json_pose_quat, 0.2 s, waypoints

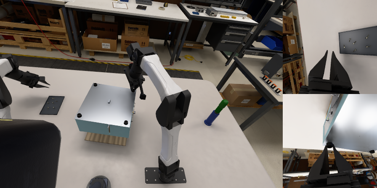R 424 -127 975, 36 17 -92, -43 90 0, 18. L 524 386 863, 46 -34 -82, -80 25 -55, 14. Camera -126 -86 1497, 70 -11 -71, -4 -99 12
{"right": {"position": [0.424, -0.127, 0.975], "rotation": [0.201, -0.216, 0.954, 0.044], "gripper": 0.018}, "left": {"position": [0.524, 0.386, 0.863], "rotation": [0.094, -0.543, 0.785, -0.284], "gripper": 0.014}}

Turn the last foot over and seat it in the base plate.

{"right": {"position": [0.424, -0.127, 0.971], "rotation": [0.201, -0.214, 0.955, 0.045], "gripper": 0.024}, "left": {"position": [0.523, 0.386, 0.863], "rotation": [0.094, -0.542, 0.785, -0.284]}}
